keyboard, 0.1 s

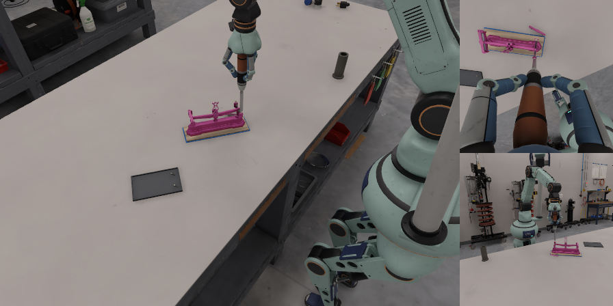R 40 601 900, 1 100 1, 99 -1 -13, 23, tips 0 -25 144, 15 7 142, -15 7 143. Base. Camera 836, 0 73 69, 100 1 0

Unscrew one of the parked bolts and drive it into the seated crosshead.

> f1 w1 x15 thumb 0 0 -1
